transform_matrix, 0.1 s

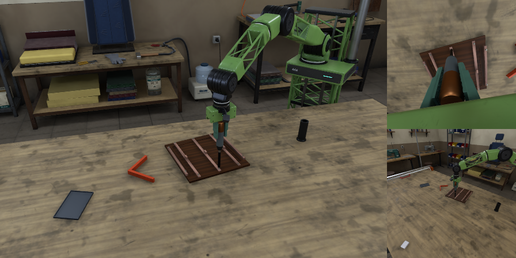R 1145 3 180, 0 0 -100, 87 -48 0, 30. Base. Camera 2111 605 874, -69 -53 -50, -60 80 -1
matrix: 0.485 0.875 0.000 1.145 0.875 -0.485 -0.001 0.003 -0.001 0.000 -1.000 0.180; gripper: 0.030
base: 0.000 0.000 0.000

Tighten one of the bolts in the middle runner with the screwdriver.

matrix: 0.485 0.875 0.000 1.145 0.875 -0.485 0.000 0.003 0.000 0.000 -1.000 0.176; gripper: 0.020
